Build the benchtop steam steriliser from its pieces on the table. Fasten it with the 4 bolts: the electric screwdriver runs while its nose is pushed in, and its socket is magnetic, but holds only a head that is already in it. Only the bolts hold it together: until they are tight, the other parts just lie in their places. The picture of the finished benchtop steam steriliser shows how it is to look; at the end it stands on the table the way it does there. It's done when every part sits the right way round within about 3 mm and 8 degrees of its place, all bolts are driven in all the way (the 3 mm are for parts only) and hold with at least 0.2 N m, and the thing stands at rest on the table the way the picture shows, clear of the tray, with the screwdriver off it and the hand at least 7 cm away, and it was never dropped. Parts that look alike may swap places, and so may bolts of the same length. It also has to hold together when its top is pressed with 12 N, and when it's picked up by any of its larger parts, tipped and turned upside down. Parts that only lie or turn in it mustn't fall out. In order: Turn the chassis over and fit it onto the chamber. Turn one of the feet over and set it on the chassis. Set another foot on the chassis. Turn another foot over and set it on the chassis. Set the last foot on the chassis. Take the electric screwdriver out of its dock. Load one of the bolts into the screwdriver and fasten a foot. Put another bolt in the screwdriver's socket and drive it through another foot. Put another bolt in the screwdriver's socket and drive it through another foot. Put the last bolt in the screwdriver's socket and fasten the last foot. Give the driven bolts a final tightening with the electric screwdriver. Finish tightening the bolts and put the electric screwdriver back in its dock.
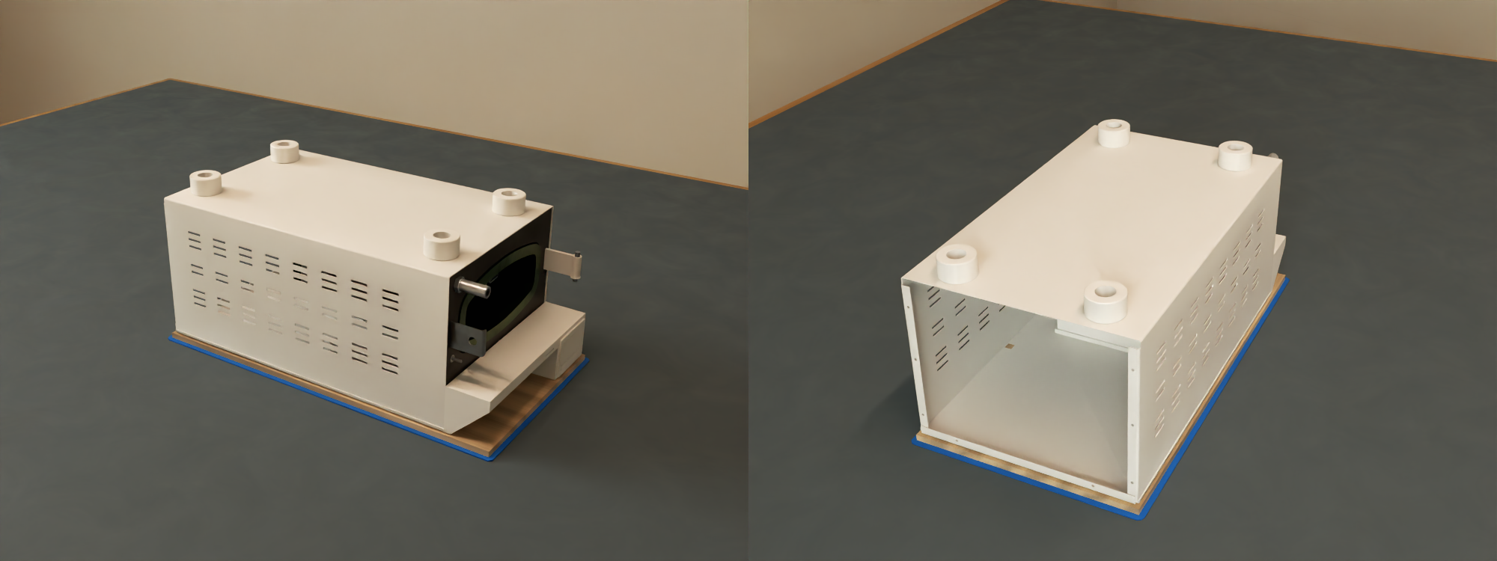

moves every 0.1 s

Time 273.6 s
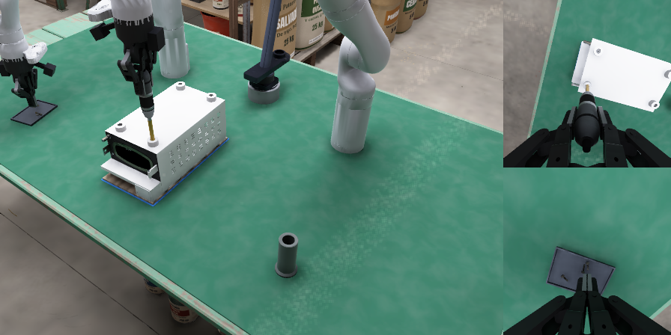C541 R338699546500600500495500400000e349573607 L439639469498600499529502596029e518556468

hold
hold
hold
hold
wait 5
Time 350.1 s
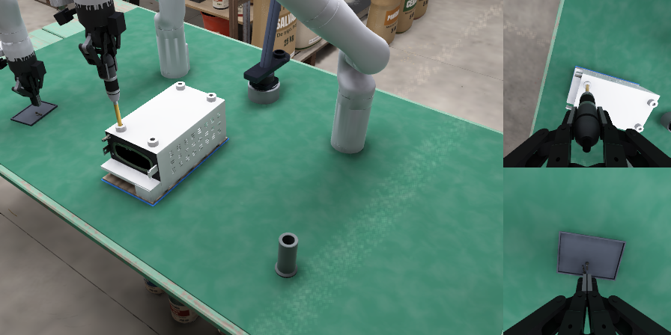C541 R336699545500600500525500597000e381557569 L417637483499600499529502596029e495567477

hold
hold
hold
hold
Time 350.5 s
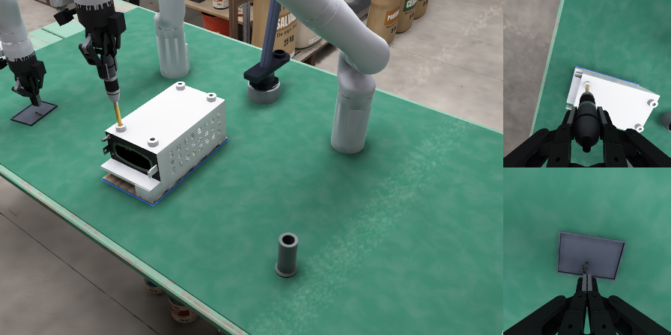C541 R336699545500600500525500597000e381557569 L417637483499600499529502596029e495567477

Le502494510
L501506500e502494510
hold
L500505500
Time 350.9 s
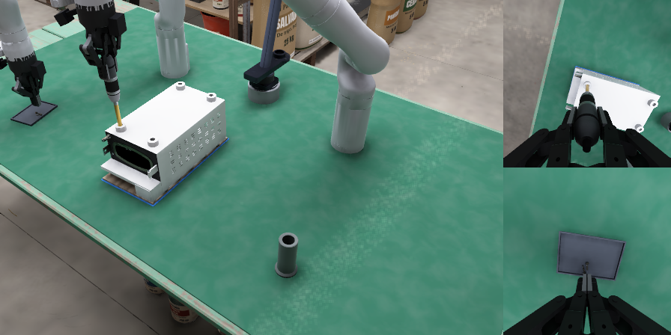C541 R336699545500600500525500597000e381557569 L417638483498600499529502596029e496565480

hold
hold
L501506500
hold
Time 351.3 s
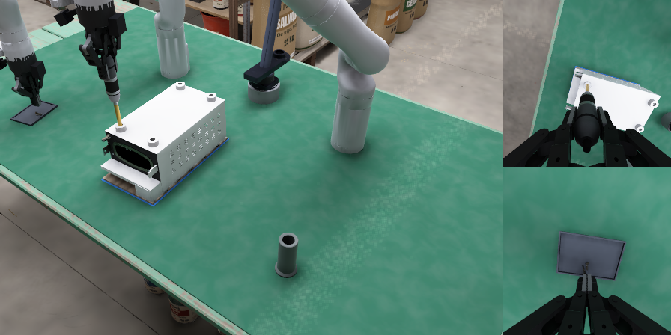C541 R336699545500600500525500597000e381557569 L417638483498600499529502596029e495566480

hold
L500506499
hold
hold
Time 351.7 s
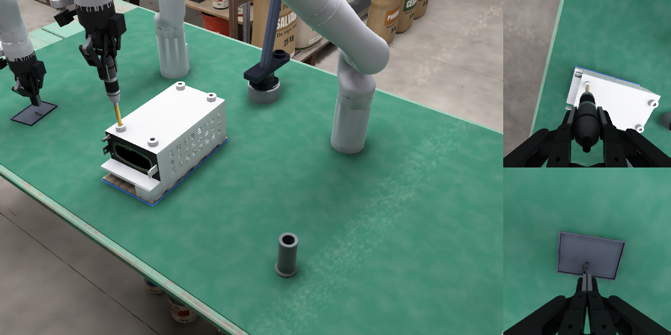C541 R336699545500600500525500597000e381557569 L417638483499600499529501596029e495566480

hold
hold
hold
L500506500
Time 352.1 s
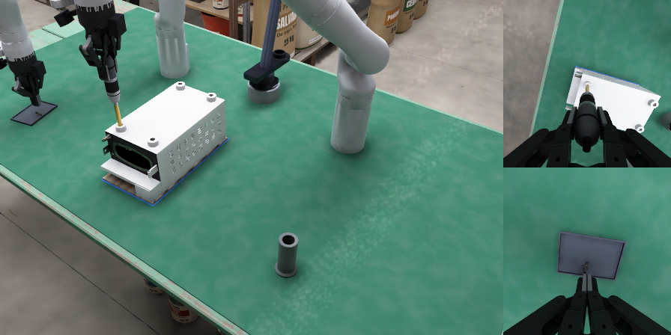C541 R336699545500600500525500597000e381557569 L417638483499600499529502596029e495566480

hold
hold
hold
hold
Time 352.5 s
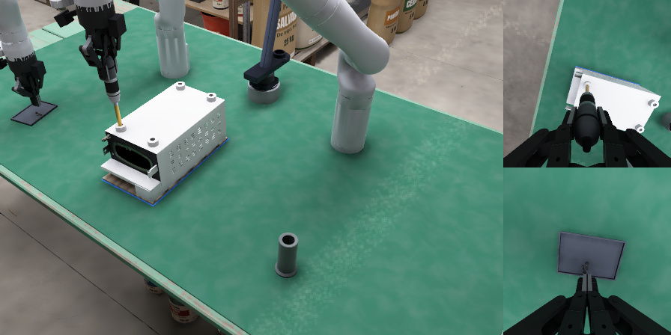C541 R336699545500600500525500597000e381557569 L417638483499600499529502596029e495566480

L501506499
hold
hold
L500506500
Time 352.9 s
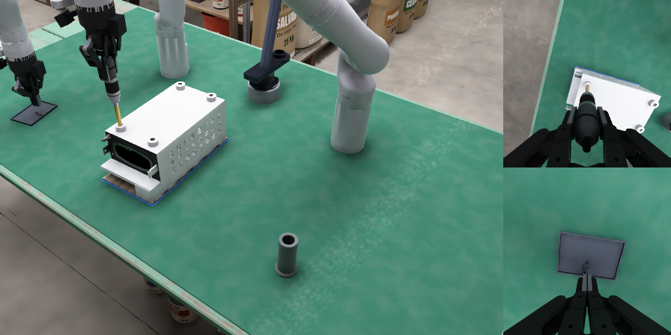C541 R336699545500600500525500597000e381557569 L417638483498600499529501596029e495566480

hold
hold
hold
hold
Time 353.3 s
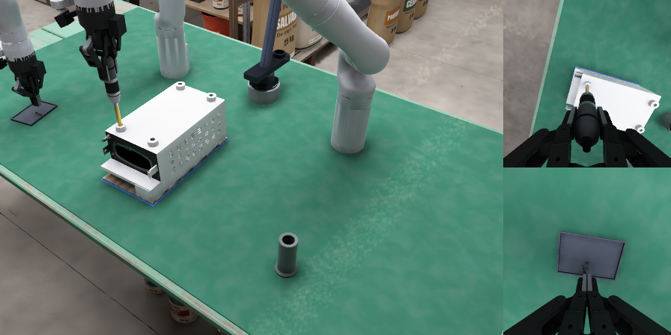C541 R336699545500600500525500597000e381557569 L417639483499600499529502596029e495566480

hold
R498501500 L500506499
R495505501
R493508502
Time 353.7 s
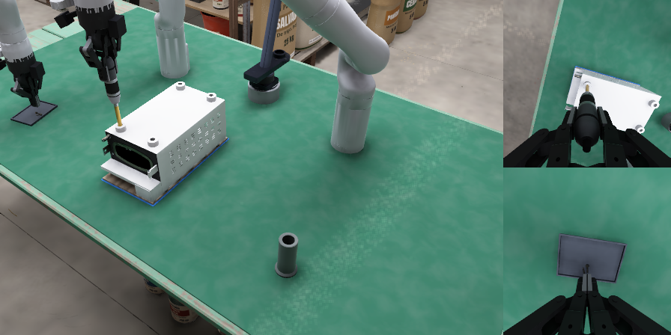C541 R335700545500600501525499597000e380557569 L417639483499600499529501596029e495566480

R494510502
R495510501 L501506500
R498510501
R500508501
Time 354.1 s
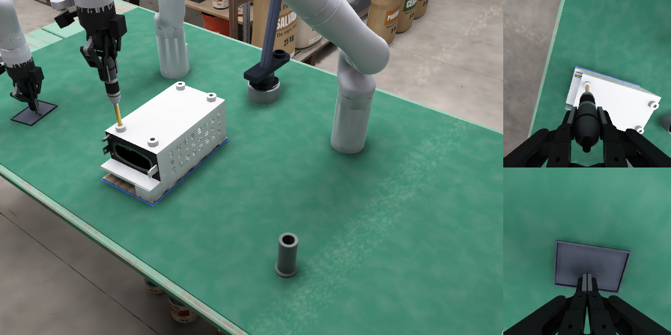C541 R333704545500600501525499597000e377560568 L417639483498600499528502596029e495566480

R501505500
L500506500
R500502499
R500502500
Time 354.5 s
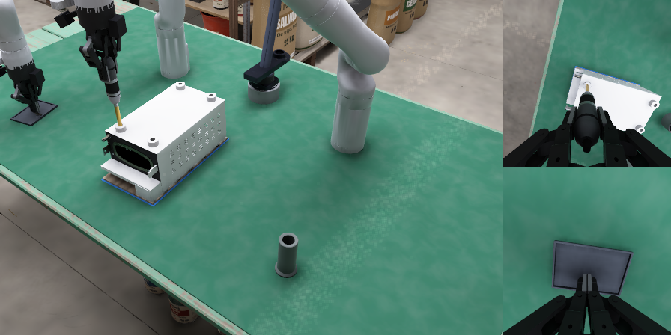C541 R333706545500600500525500597000e376561567 L417639483499600499529502596029e495566480

R500503500
hold
hold
hold
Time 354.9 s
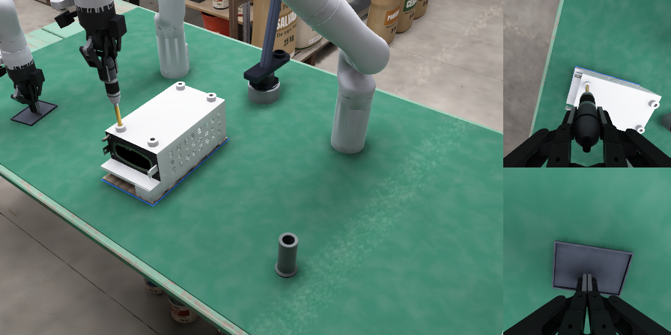C541 R333706545500600500525500597000e376561567 L417639483499600499529502596029e495566480

R501503500
hold
hold
hold
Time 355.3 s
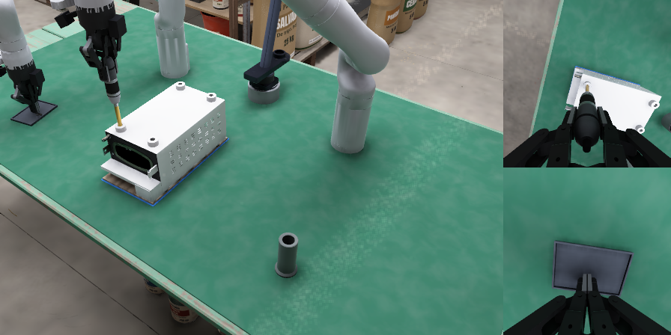C541 R333706545500600500525500597000e376561567 L417639483499600499529502596029e495566480

hold
hold
Re502502493
hold
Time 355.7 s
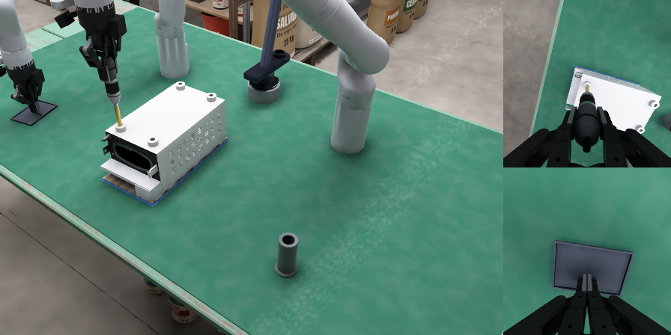C541 R333706545500600500525500597000e377561566 L417639483499600499529502596029e495566480

R500503501
R499503503
R498503505
R496503506
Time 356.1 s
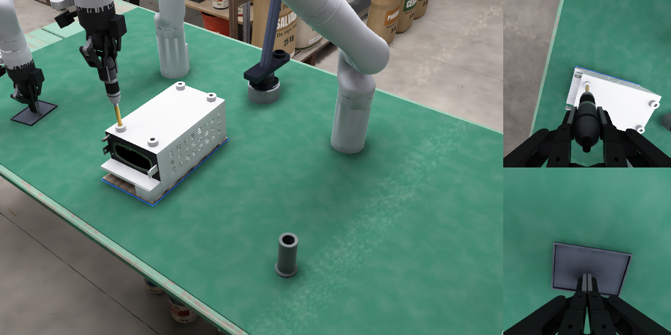C541 R333706546500600500525500597000e377561566 L417639483499600499529502596029e495566480

R495503507
R495502507
R496502507
R496503507
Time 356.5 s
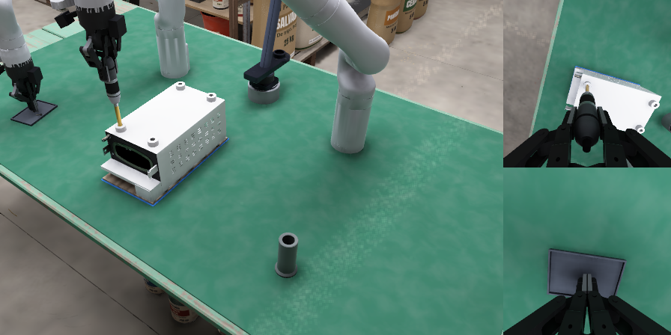C541 R331706549500600500525500597000e375561568 L417639483499600499529502596029e495566480

R501500498
hold
hold
R499500501 L500506499
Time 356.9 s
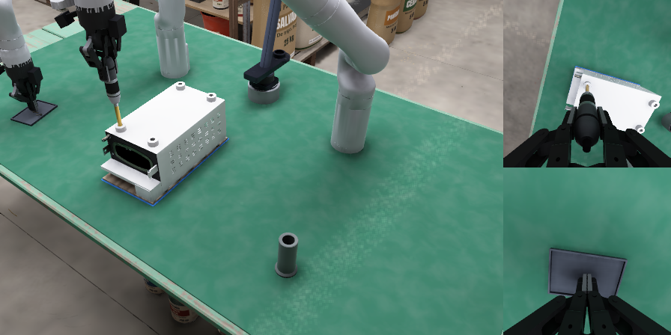C541 R331706548500600500525500597000e376561567 L417639483499600499529502596029e495566480

hold
hold
hold
R499501501
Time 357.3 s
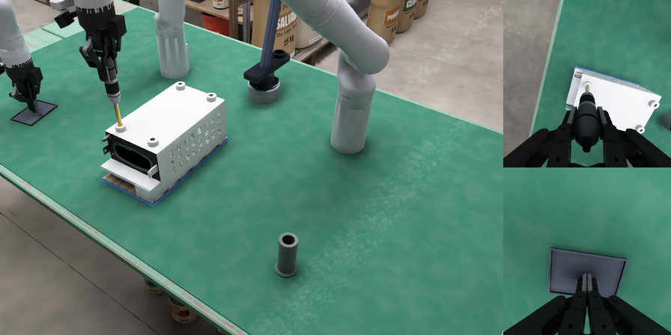C541 R331706548500600500525500597000e376561567 L417639483499600499529501596029e495566480

R499502502
R498503504
R498503506
R498503506500500500500
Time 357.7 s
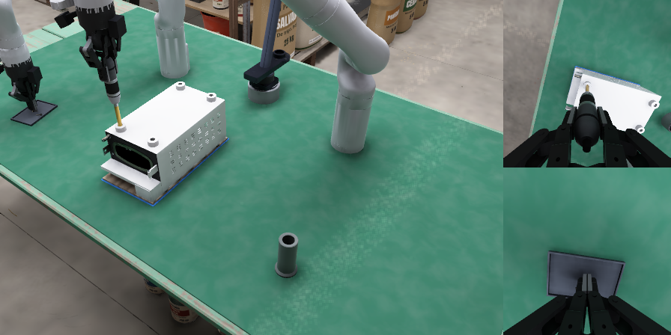C541 R330706549500600500525500597000e375561568 L417639483499600499529502596029e495566480

R499503505
hold
hold
hold
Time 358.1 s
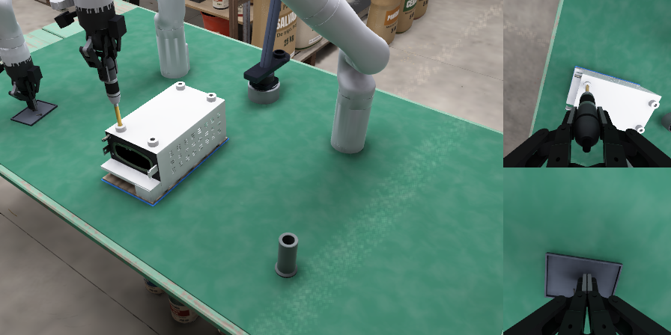C541 R330706550500600500525500597000e375561569 L417639483499600499529501596029e495566480

hold
hold
hold
hold
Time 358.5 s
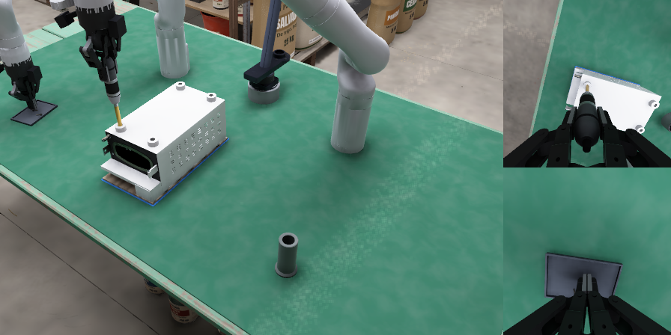C541 R330706550499600500525500597000e375561569 L417639483499600499529501596029e495566480

R501501501
R501499500500500499514
R502495500500500499509
R503491499
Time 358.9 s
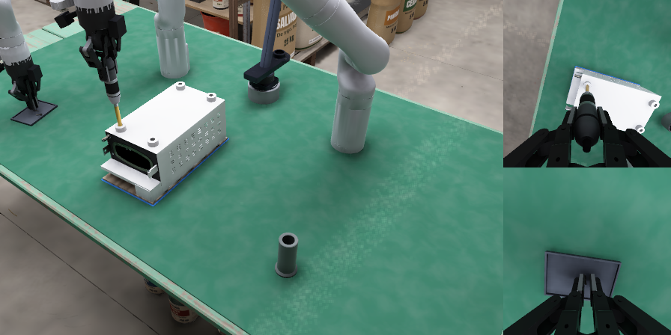C541 R330705550500600500525500597012e375561569 L417639483499600499529501596029e495566480

R505487498
R508488497
R507491497
R505494498
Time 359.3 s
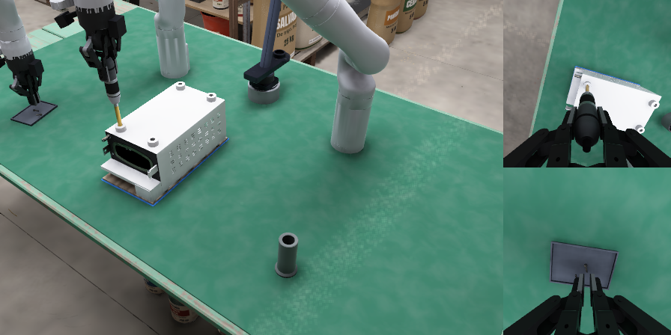C541 R333700549500600500525500597008e379557570 L417639483499600499529501596029e495566480

R502497499
hold
hold
R500500500
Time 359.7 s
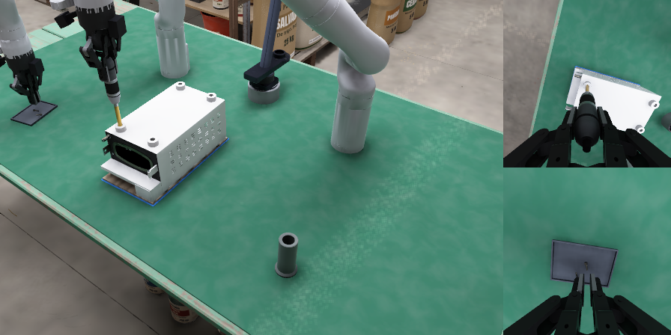C541 R334700549500600500525500597008e380557570 L417639483499600499529501596029e495566480

hold
hold
hold
hold
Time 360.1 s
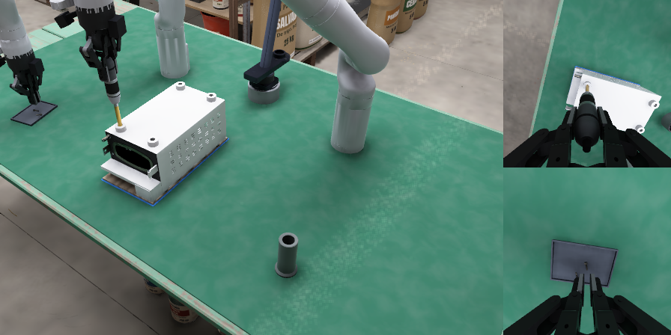C541 R334700549500600500525500597008e380557570 L417639483499600499529501596029e495566480

hold
hold
hold
hold
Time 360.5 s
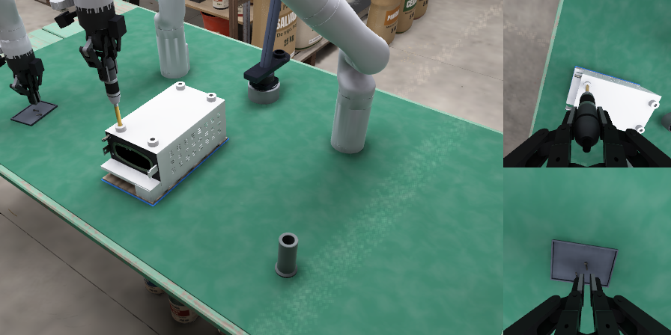C541 R334700549500600500525500597008e380557570 L417639483499600499529501596029e495566480

hold
hold
hold
hold
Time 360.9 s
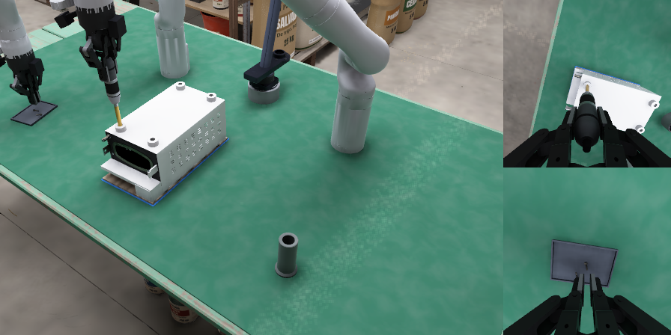C541 R334700549500600500525500597008e380557570 L417639483499600499529501596029e495566480

hold
hold
hold
hold
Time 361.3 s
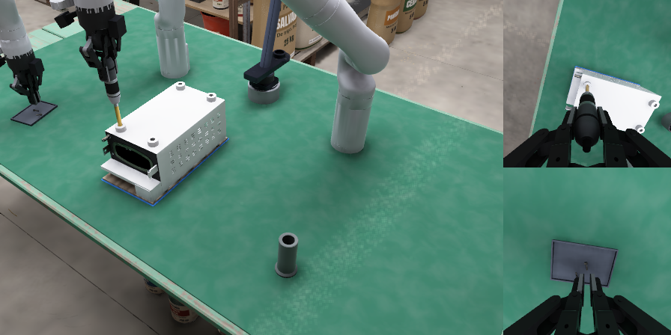C541 R334700549500600500525500597008e380557570 L417639483499600499529501596029e495566480

hold
hold
hold
hold
